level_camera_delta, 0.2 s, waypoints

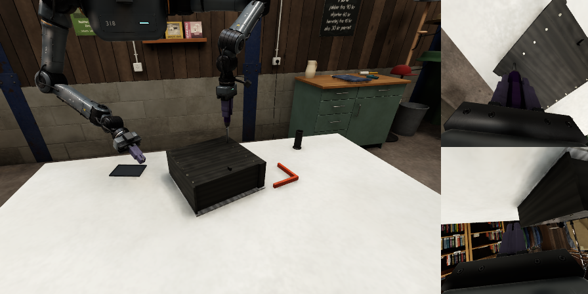R -327 436 741, 67 53 -53, 62 0 78, 2. L 24 306 910, 0 100 0, -48 0 -88, 27. Base. Camera 581, -1 46 89, 100 2 0

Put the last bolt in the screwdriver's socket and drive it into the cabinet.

R500500499500500500498 L500494500499500500473 B500500500
